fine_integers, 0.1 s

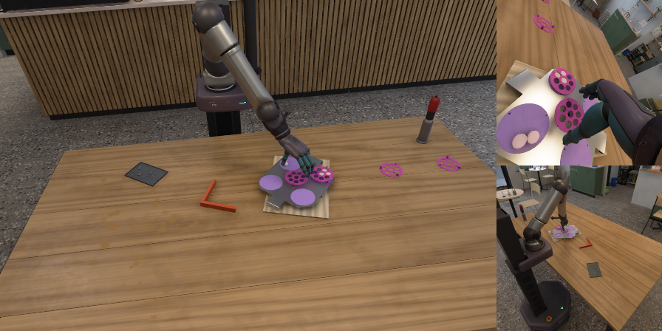R 493 255 79, 5 -1 -100, 60 80 2, 94, tips 15 -10 123, 20 102 125, 4 95 125, -13 99 122, -28 101 104. Base. Camera 1452 13 877, -78 5 -62, 10 99 -4
49254,25468,7903,9834,29334,5,9362,1507,-1025,12347,2033,10166,12549,394,9509,12473,-1263,9928,12192,-2814,10129,10398,0,0,0

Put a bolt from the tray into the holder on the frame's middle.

49250,25468,7899,9833,29335,2,7180,1513,-1157,12351,1572,10541,12392,540,4468,8403,-1066,4258,8638,-2198,4723,9296,0,4,0
